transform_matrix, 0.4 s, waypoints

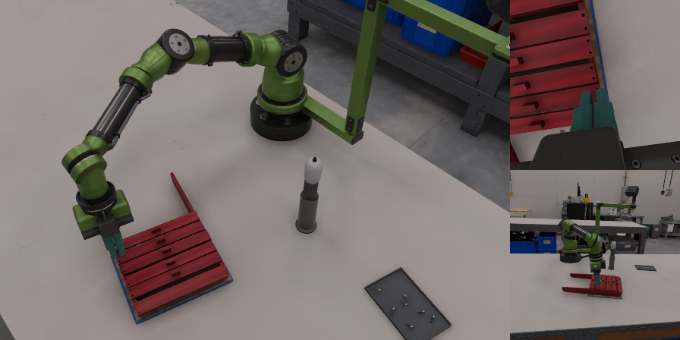R 574 122 78, 3 14 -99, 97 -25 0, 5. Camera 744 731 910, -45 -51 -73, -75 67 0
matrix: 0.249 0.968 0.031 0.574 0.958 -0.251 0.136 0.122 0.140 -0.004 -0.990 0.078; gripper: 0.005

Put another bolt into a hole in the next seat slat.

matrix: 0.256 0.966 0.031 0.576 0.956 -0.258 0.140 0.120 0.143 -0.006 -0.990 0.075; gripper: 0.000
